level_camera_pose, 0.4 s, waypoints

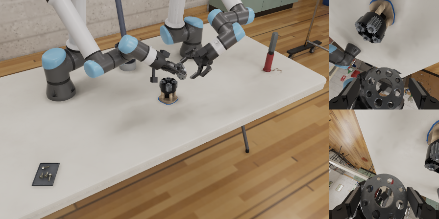R 70 769 1272, 78 59 19, -49 40 77, 80. L 114 769 1300, -78 59 -20, 49 40 -77, 85. Camera 985, 1 61 79, 100 -1 0
R517692568578559519451540577080 L528692575422559480549540423085

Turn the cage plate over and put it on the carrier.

R514694571560580508447532578066 L546690587428566479558539429053
